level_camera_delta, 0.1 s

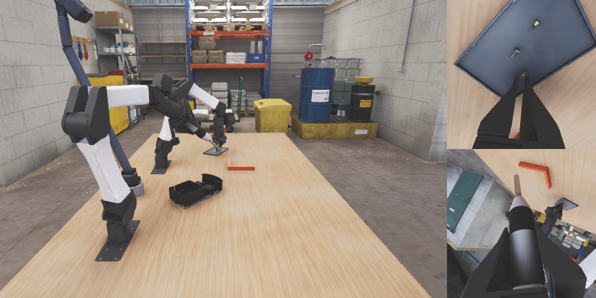R -109 241 1026, 58 50 65, -77 60 22, 36. L -36 474 1529, 1 100 -5, 98 0 19, 10. Camera 498, 0 30 96, 100 1 0

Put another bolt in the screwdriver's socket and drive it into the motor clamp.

R500500500500500500490 L500503499500501500500
